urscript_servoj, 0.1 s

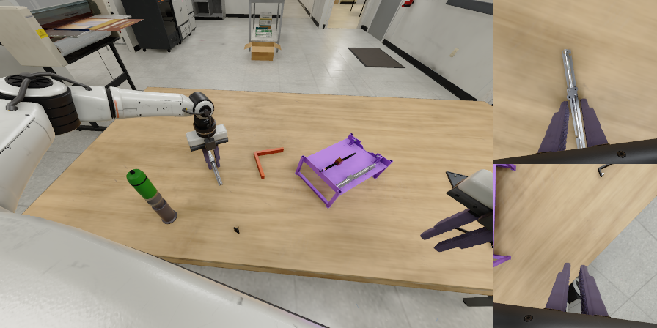R joints 91 73 -89 119 91 -92 89, 381 -329 149, 0 0 -100, -68 -74 0, 17. L joints 87 44 -108 82 -89 70 -102, 519 287 15, 0 0 -100, 65 -76 0, 22. Torso joints 332. Base. Head 18 50. Camera 143 24 537, 61 20 -76, 32 -95 0
servoj([1.5888, 1.2773, -1.5520, 2.0846, 1.5924, -1.5990, 1.5504]) # right
rq_move(222) # right
servoj([1.5139, 0.7716, -1.8780, 1.4273, -1.5617, 1.2232, -1.7784]) # left
rq_move(211) # left
set_torso([0.332])
set_base([0.000, 0.000, 0.0000])
set_head([0.3207, 0.8669])

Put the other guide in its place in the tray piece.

rq_move(255) # left
set_base([0.000, 0.000, 0.0003])
